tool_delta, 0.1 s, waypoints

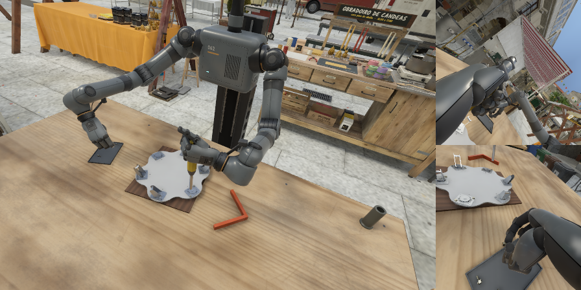R -404 632 715, 24 95 22, 50 7 -86, 0, tips 18 40 107, 25 53 108, 6 44 69, -13 41 61. L -61 411 554, -54 -13 83, 82 13 55, 0, tips 69 -94 79, 24 -37 69, 6 -35 67, -12 -32 64. Camera 690, 7 63 77, 99 -11 0

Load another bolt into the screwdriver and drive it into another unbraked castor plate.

R537519500494531543500t501502499i500497498m500500499r500500500 L541502573500500500500t497499500i500498496m500497494r500496495
